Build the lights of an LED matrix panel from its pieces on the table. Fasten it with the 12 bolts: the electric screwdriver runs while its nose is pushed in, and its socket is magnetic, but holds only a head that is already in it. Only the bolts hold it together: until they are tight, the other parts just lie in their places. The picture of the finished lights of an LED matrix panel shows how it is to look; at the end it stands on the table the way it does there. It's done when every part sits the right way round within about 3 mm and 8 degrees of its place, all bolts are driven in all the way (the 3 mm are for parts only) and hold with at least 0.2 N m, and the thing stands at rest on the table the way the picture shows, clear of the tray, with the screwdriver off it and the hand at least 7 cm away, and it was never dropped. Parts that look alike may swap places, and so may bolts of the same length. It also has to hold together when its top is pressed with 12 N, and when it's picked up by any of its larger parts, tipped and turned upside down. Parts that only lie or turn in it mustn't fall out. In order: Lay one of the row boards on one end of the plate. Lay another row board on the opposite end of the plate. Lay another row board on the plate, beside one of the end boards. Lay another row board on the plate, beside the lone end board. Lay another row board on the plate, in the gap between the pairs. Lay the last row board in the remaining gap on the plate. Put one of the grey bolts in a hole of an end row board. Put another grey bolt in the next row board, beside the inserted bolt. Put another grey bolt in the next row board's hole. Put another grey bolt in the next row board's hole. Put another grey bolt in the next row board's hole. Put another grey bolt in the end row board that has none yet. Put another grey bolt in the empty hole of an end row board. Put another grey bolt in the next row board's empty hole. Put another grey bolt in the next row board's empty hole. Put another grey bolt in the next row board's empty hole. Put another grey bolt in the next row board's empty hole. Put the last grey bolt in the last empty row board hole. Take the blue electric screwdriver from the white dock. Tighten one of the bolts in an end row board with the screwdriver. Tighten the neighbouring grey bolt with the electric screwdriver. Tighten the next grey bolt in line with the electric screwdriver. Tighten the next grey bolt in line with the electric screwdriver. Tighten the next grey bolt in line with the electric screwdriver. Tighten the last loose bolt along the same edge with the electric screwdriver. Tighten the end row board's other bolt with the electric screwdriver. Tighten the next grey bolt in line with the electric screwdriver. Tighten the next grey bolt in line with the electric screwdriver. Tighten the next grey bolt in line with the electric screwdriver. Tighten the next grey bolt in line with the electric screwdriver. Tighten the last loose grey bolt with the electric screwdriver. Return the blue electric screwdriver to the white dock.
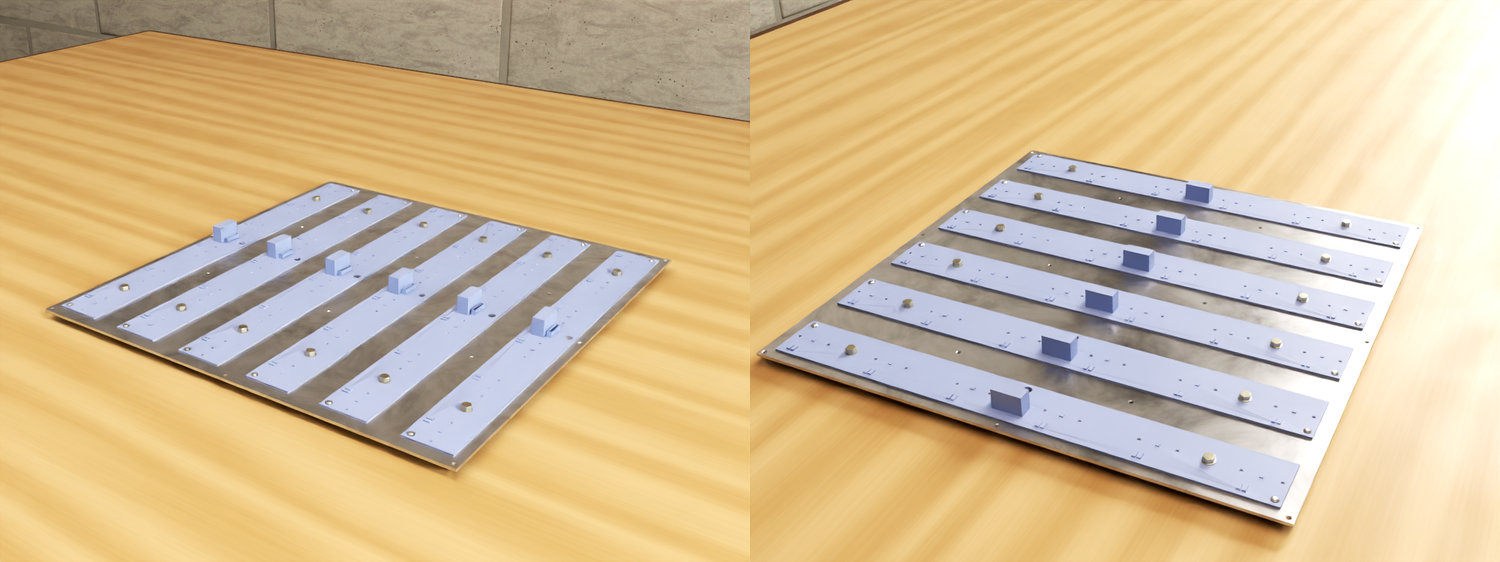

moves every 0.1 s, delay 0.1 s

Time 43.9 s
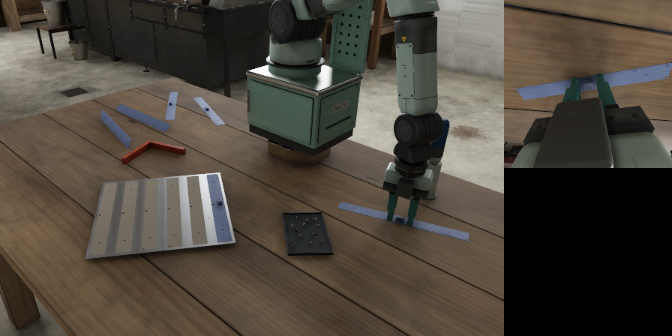C529 R584653462500600500410500544034e569519489

hold
hold
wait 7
R500499500
R501494500
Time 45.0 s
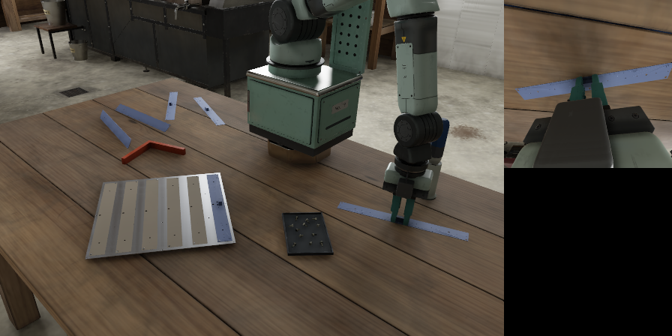C529 R584653462500600500410500544017e569519489

R499487500
R491476500500497500500
R481470500500493500500
R469476500500488500500
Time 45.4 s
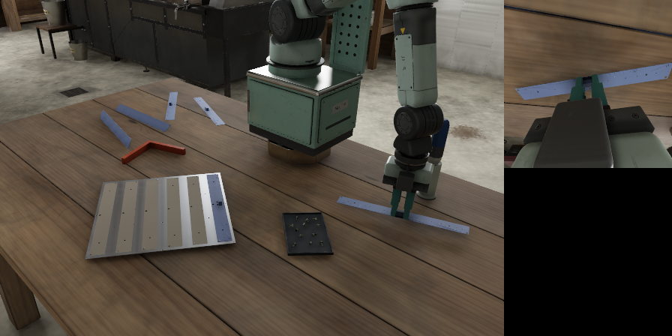C529 R582647462500600500409500542017e567513491

R457486500500484500500
R451494501500482500500
R452498502500482500500
R451500501500482500500
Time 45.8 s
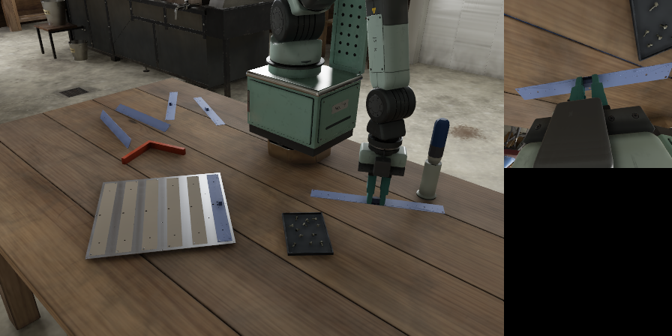C529 R565640462500600500402501521017e553505490

R451500501501482501500
R450500501500482501500
R449500500500482500500
R450500500500482500500
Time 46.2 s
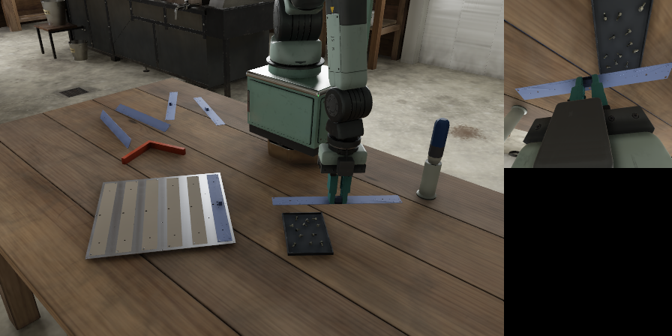C529 R541640463500600500401500490017e530503487

R450499500500482500500
R449499500500482500500
R449500501500482501500
R450501502500482501500
